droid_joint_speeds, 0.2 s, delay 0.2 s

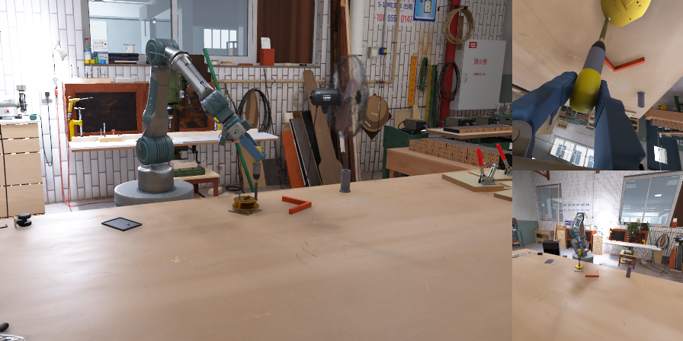R joints -18 5 119 53 34 -82, 503 271 208, 34 57 -75, -87 49 -2, 34. Torso joints 5. Base. Camera 2052 -472 534, -88 41 -22, 42 91 1

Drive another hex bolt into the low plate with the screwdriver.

[0.00, 0.01, -0.03, -0.02, 0.01, 0.03, 1.00, 0.000, 0.000, 0.000, 0.00]
